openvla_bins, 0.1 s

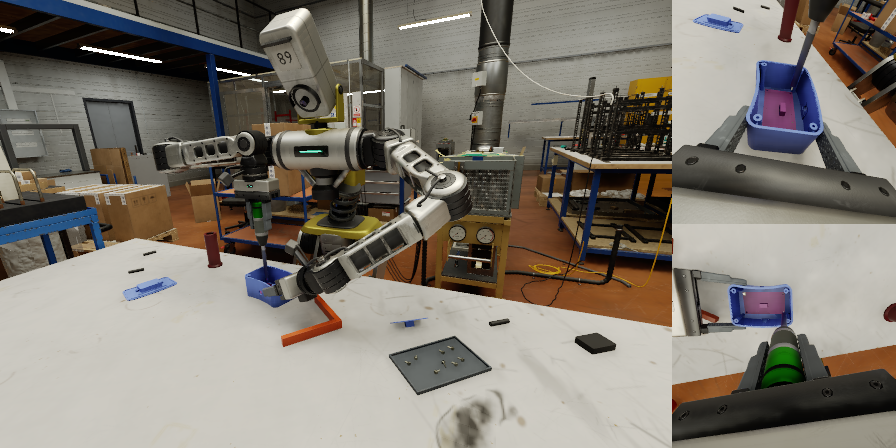R -199 2 828, 4 96 27, -90 -8 42, 35. L -135 155 793, -60 25 76, 72 -23 65, 81. Base. Camera 406, -5 -96 -28

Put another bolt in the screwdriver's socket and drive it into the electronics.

128 129 128 128 128 128 57 128 128 128 128 128 128 164 128 128 128
